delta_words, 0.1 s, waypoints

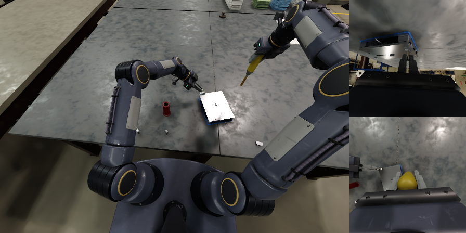R 382 388 541, -3 93 37, 100 1 7, 34. L 159 607 558, 72 68 -14, 21 -2 98, 6. Base. Camera 691, 0 86 51, 100 0 0

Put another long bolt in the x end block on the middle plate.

R right 0 tipaway 0 close 34 L down 2 near 2 close 6 B500499500
